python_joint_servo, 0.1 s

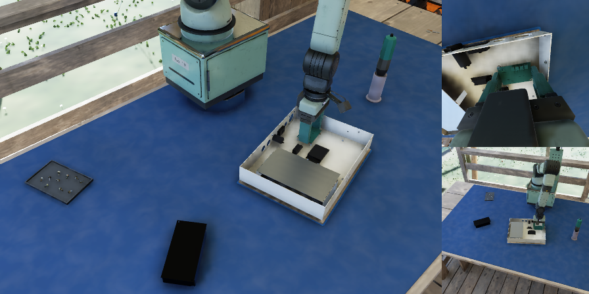R joints -25 52 -13 127 -90 -11 -87, 346 51 32, 1 1 -100, -24 97 1, 65. Camera 876 -760 830, -55 49 -68, 67 74 0
arm.servo_j([-0.435, 0.916, -0.231, 2.225, -1.571, -0.188, -1.514])
arm.gripper.move(0.065)

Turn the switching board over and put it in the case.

arm.servo_j([-0.436, 0.916, -0.233, 2.224, -1.578, -0.188, -1.508])
arm.gripper.move(0.055)
